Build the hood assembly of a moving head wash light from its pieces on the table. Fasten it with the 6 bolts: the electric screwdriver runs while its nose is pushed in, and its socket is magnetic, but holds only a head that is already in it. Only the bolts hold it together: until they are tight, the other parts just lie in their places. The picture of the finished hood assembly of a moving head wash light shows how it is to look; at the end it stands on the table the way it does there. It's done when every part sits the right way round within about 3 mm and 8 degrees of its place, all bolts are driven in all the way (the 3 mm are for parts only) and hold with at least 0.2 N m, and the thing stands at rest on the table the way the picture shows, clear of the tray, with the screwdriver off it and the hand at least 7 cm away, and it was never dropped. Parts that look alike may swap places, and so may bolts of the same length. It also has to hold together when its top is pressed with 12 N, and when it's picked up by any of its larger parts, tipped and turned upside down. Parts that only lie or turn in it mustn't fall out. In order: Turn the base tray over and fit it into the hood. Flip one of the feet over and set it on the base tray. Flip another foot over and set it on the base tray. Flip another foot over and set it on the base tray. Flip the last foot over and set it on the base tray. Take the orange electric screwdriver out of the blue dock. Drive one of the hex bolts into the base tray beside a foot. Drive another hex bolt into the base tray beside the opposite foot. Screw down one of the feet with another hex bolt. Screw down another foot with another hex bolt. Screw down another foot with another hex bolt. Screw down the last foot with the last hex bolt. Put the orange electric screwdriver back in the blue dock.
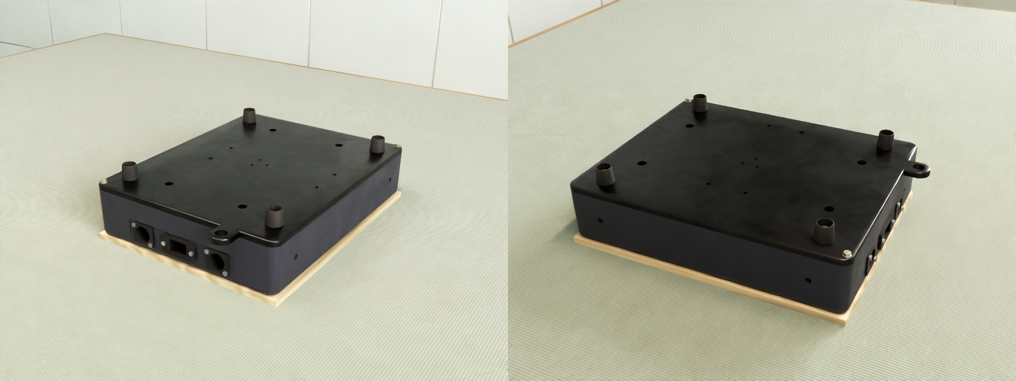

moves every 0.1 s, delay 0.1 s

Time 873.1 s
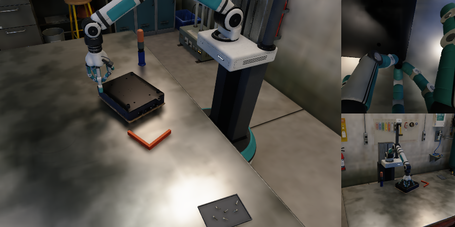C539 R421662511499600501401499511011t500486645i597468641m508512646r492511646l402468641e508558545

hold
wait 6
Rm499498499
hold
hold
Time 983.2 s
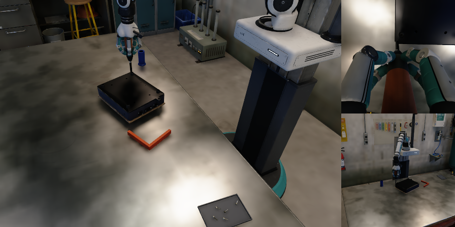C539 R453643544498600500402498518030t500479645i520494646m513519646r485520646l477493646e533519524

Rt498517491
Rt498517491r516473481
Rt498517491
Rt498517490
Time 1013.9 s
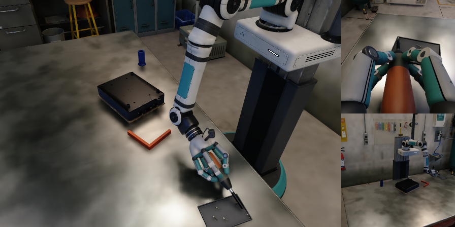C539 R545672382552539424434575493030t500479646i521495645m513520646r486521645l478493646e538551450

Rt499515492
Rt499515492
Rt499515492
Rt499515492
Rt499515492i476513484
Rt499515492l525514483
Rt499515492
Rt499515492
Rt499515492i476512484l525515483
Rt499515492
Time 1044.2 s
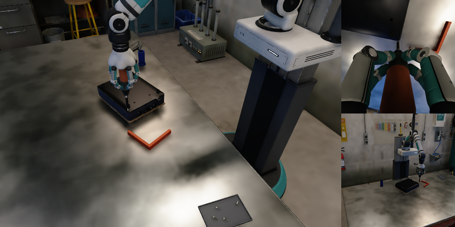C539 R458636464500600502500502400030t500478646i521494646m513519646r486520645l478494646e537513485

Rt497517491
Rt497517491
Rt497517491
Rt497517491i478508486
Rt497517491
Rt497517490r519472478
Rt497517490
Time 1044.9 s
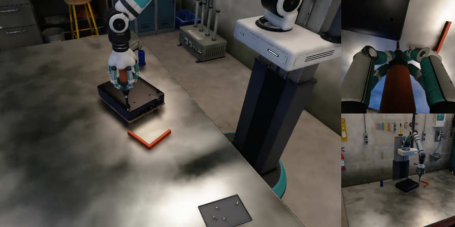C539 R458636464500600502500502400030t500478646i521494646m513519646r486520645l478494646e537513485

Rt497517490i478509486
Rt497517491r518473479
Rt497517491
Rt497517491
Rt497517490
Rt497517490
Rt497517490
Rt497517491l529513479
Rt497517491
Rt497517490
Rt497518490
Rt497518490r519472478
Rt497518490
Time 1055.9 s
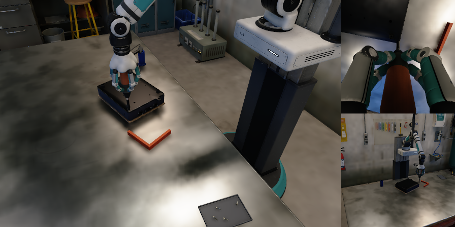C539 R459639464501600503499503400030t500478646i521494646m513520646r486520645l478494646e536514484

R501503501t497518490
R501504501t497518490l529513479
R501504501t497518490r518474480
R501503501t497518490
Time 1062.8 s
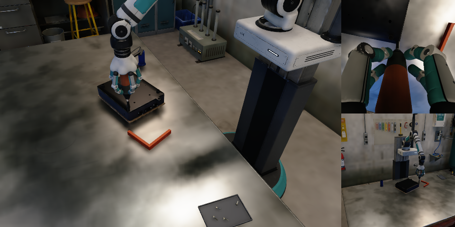C539 R459641464500600502500502400042t500471647i527494646m516523646r481524646l471490647e536515484

Rm501501501
Ri501499500m501501500
Ri500499500
hold
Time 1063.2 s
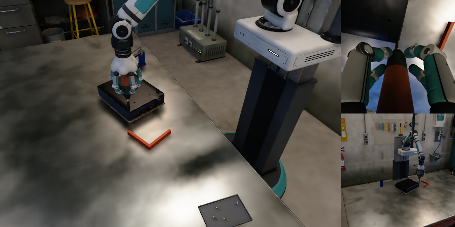C539 R459642464500600501500501400043t500470647i528492647m517524646r482524647l471491647e536515485

Ri500499500r500501500
hold
Rt500501500i499500500r501499500l501501500
Rt500505500i496501500m498497501r504495500l505502500
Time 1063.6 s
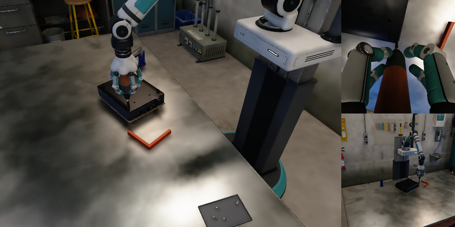C539 R459642464500600501500501400044t500470647i528491647m517524646r482524647l471491647e536515485

Rt500505500i495502500
Rt500505500i495502500m498496500r504495500l506502500
Rt500505500i495502500m497495500r501499500l506502500
Rt500500499i499500500m497495500r500499499l501500500
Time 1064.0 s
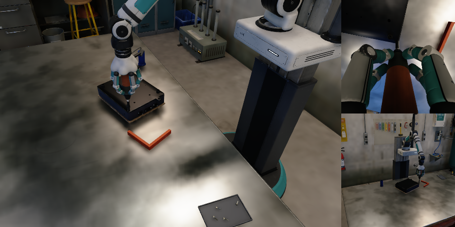C539 R459642463500600501500501400035t500475647i524492647m515521647r486521648l476492647e536515485

Rt500503499i496501499m498497499r503495498l505501498
Rt500512494i484505491m491487491r511484491l517505491
Rt500521489i473509483m484479483r517476483l528509482
Rt500524486i468510478m481475479r520472478l533511478
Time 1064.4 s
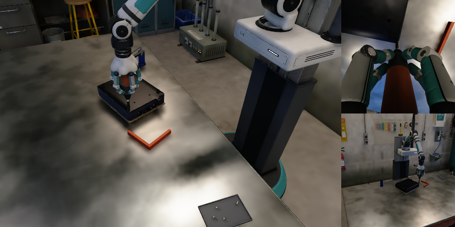C539 R459642464500600501500501400031t500476647i522493647m514519646r486519647l477493647e536515485

Ri469510479l532511478
hold
hold
hold
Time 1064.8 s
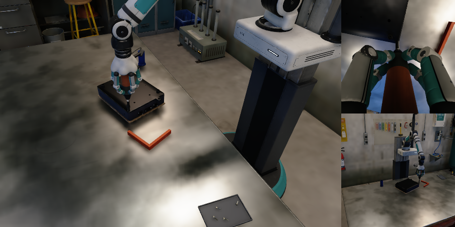C539 R459642464499600501500501400030t500477646i522493646m514519646r487519647l478493646e536515485

hold
hold
hold
hold
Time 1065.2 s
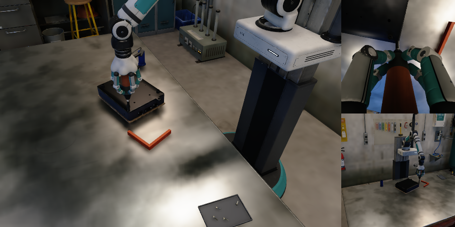C539 R459642464499600501500501400030t500477646i522493646m514519646r487519647l478493646e536515485

hold
hold
hold
Ri470509480
hold
hold
hold
hold
hold
hold
Rl531511479
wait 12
Ri469509480
Rr519473479
hold
hold
Rm481476480
hold
hold
hold
hold
R501496501
R501493501
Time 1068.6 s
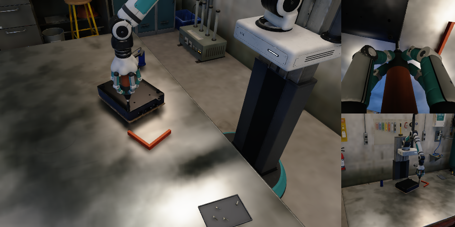C539 R459642464500600501500501400030t500477646i522493646m513519646r487519647l478493646e536515485

R500491500
R501489500i469508479
R501489501r519472479
R501489501
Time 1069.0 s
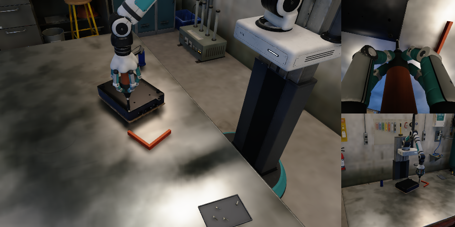C539 R459639463499600501500501400030t500477646i522493646m513519646r486519647l478493646e537513485

R500486501
R501483501
R500483501
R501486501
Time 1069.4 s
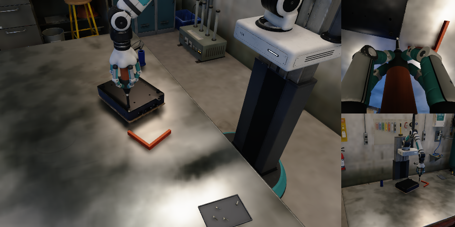C539 R459634464500600501499501400030t500477646i522493646m513519646r486519647l478493646e538511485

R506492494500501500500
R513499485500502500500
R517502479500503500500
R519501478500503500500
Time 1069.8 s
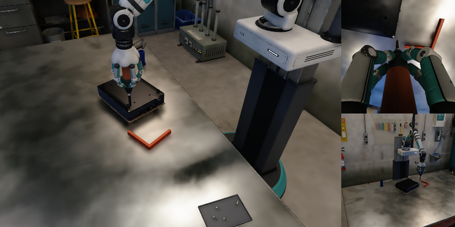C539 R462632459500600501498501400030t500477646i522493646m513519646r486519647l478493646e541509484

R523501471499504500500
R529503463499505500500
R531504459500506500500
R531504458500506500500
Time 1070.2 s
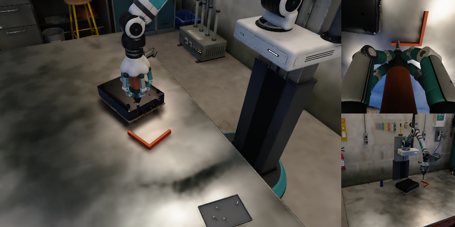C539 R473634445499600500491500400030t500477646i522493646m513519646r486519647l478493646e545506478

R531504458500506500500l532511478
R531504459499506500500
R531504460499506500500
R531503460500506500500
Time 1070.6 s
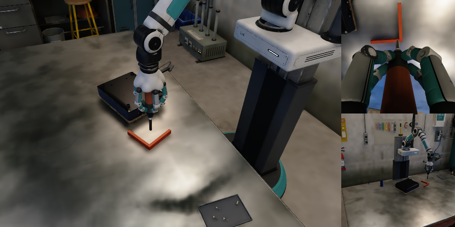C539 R486637427499600500482500402030t500477646i522493646m513519646r486519647l478493646e550506469

R531502460500505500500t499523487
R530502460499505500500t499523487
R530503460499506500500t499523487
R530505459499506499500t499523487
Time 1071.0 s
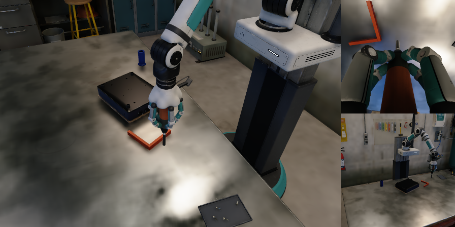C539 R499639409499600500474500404030t500477646i522493646m513519646r486519647l478493646e555507460

R531505458500506499500t499523487
R532505459500506500500t499523487
R532504459499506500500t499523487
R531504460499506500500
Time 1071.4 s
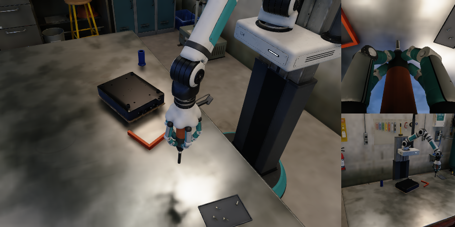C539 R512642391499600501465501406030t500477646i521493646m514519646r486519647l478493646e561510451

R529504461499505500500t499522487
R529504461499505500500t499522487
R529504461499506500500t499523487
R530504461500506500500t499523487
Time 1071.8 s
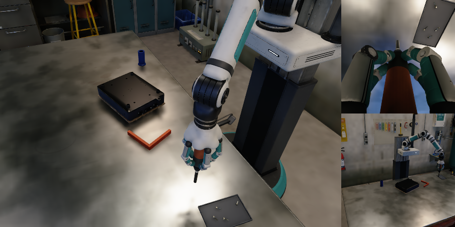C539 R525645373499600500457500410030t500477646i521493646m514518646r486519647l478493646e566516442

R531504461500506500500t499522487
R531504460499506500500t499522487
R528507463499505500500t499522487m480476480
R524510470499504500500t499522487
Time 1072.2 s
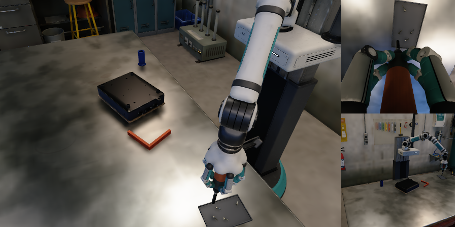C539 R538648356499600500449500414030t500477646i521493646m514518646r486519647l478493646e572524433

R516511482499503500500t499522487
R507510493t499522487
R502505500t499522487
Rt499522487
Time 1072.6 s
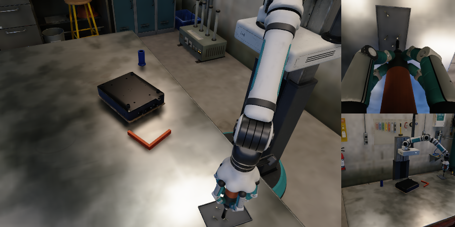C539 R543653349499600500446500416030t500477646i521493646m513519646r486519647l478493646e576532428

Rt499522487
R500497501t499522487
R500498501t499522487
Rt499522487
Rt499522487i470508480
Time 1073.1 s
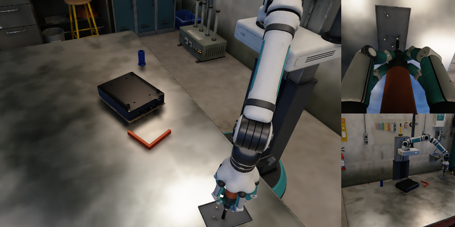C539 R543653349499600500446499416030t500477646i521493646m513519646r486519647l478493646e575532427

Rt499522487
Rt499522487
Rt499522487
Rt499522487
Rt499522488
Rt499522488l532512478
Rt499522487
Rt499522487
Rt499522487
Rt499522487m480477480
Rt499522487
Rt499522487
Rt499522487r520473478
Rt499522487
Rt499522487
Rt499522487
Rt499522487
Rt499522487
Rt499522487
Rt499522487
Rt499522487l532512477
Rt499522487
Rt499522487
Rt499522487
Rt499522487
Rt499522487r520472478
Rt499522487
Rt499522487
Rt499522487
Rt499522487
Rt499522487
Rt499522487
Rt499522487
Rt499522487
Rt499522487
Rt499522487
Rt499522487
Rt499522487
R503498503t499522487
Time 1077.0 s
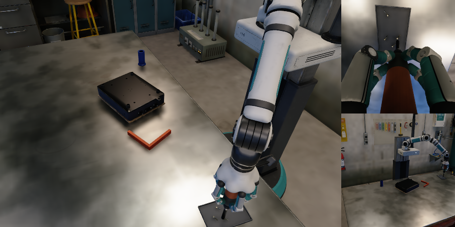C539 R543653349499600500446499416030t500477646i521493646m513519646r486519647l478493646e575532428

R505500504t499522487
R506501503t499522487
R505501503t499522487
R503501502t499522488i471509481
